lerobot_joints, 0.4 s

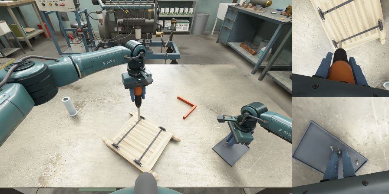R joints 40 59 -57 87 -113 77 -59, 446 -391 17, 1 0 -100, 99 -13 1, 11. L joints 88 9 -90 59 -90 89 -110, 561 35 193, -2 -1 -100, -33 94 0, 37. Torso joints 408. Base. Head 0 41. Camera 114 0 584, 75 0 -66, 0 -100 0
{"right_j1.pos": 40.1, "right_j2.pos": 59.4, "right_j3.pos": -56.9, "right_j4.pos": 87.2, "right_j5.pos": -113.0, "right_j6.pos": 77.1, "right_j7.pos": -59.4, "right_grip.pos": 10, "left_j1.pos": 87.8, "left_j2.pos": 8.7, "left_j3.pos": -90.4, "left_j4.pos": 59.3, "left_j5.pos": -90.4, "left_j6.pos": 88.7, "left_j7.pos": -110.1, "left_grip.pos": 33, "t1.pos": 407.8, "forward.pos": 0.0, "left.pos": 0.0, "turn_left.pos": 0.0, "pan.pos": 0.0, "tilt.pos": 41.0}

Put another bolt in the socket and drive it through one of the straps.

{"right_j1.pos": 39.9, "right_j2.pos": 59.3, "right_j3.pos": -57.0, "right_j4.pos": 87.0, "right_j5.pos": -113.1, "right_j6.pos": 76.8, "right_j7.pos": -59.4, "right_grip.pos": 10, "left_j1.pos": 87.9, "left_j2.pos": 8.7, "left_j3.pos": -90.3, "left_j4.pos": 59.4, "left_j5.pos": -90.3, "left_j6.pos": 88.7, "left_j7.pos": -110.1, "left_grip.pos": 25, "t1.pos": 407.9, "forward.pos": 0.0, "left.pos": 0.0, "turn_left.pos": 0.0, "pan.pos": 0.0, "tilt.pos": 41.0}
